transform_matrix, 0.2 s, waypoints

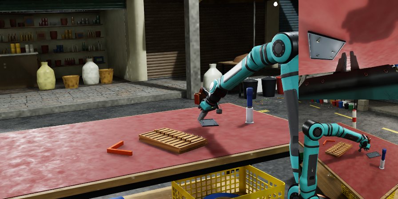R 812 -76 51, 56 12 -82, -20 98 1, 12. Base. Camera -666 1140 532, 85 -50 -19, -52 -85 -5
matrix: -0.804 -0.195 0.562 0.812 -0.153 0.981 0.121 -0.076 -0.575 0.011 -0.818 0.051; gripper: 0.012
base: 0.000 0.000 0.000

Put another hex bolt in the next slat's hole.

matrix: -0.696 -0.356 0.624 0.824 -0.257 0.935 0.246 -0.099 -0.670 0.010 -0.742 0.047
